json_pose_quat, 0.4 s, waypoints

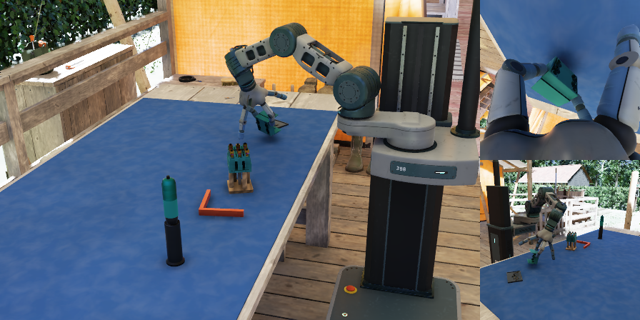R -239 -540 91, -41 23 -88, -58 -81 6, 72, tips 0 -45 158, 117 0 143, 0 46 158, -117 0 144. Base. Camera 1767 14 823, -87 -28 -40, -30 95 -3
{"arm": {"position": [-0.239, -0.540, 0.091], "rotation": [0.046, -0.922, 0.303, 0.239], "gripper": 0.072, "thumb": [0.000, -0.045, 0.158], "index": [0.117, 0.000, 0.143], "middle": [0.000, 0.046, 0.158], "ring": [-0.117, 0.000, 0.144]}, "base": [0.000, 0.000, 0.000]}

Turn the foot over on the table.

{"arm": {"position": [-0.239, -0.538, 0.095], "rotation": [0.071, -0.926, 0.247, 0.276], "gripper": 0.057, "thumb": [0.000, -0.042, 0.157], "index": [0.118, 0.000, 0.143], "middle": [0.000, 0.043, 0.157]}}
